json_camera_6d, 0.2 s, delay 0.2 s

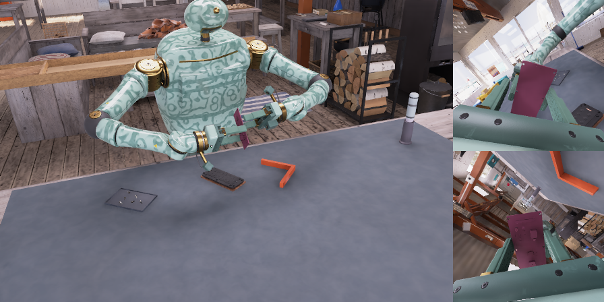R 43 -56 1271, 93 -19 32, -22 43 88, 57. L 55 -93 1282, -88 27 -40, -30 34 89, 68. Base. Camera 1503, -5 -88 -47
{"right": {"position": [0.043, -0.056, 1.271], "rotation": [0.303, 0.884, -0.357, -0.217, 0.428, 0.877], "gripper": 0.057}, "left": {"position": [0.055, -0.093, 1.282], "rotation": [-0.377, -0.899, 0.221, -0.299, 0.344, 0.890], "gripper": 0.068}, "base": [0.000, 0.000, 0.000]}

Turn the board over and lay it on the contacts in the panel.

{"right": {"position": [0.032, -0.016, 1.302], "rotation": [0.230, 0.681, -0.695, -0.499, 0.696, 0.517], "gripper": 0.059}, "left": {"position": [0.057, -0.097, 1.277], "rotation": [-0.376, -0.900, 0.222, -0.308, 0.347, 0.886], "gripper": 0.066}, "base": [0.000, 0.000, 0.000]}
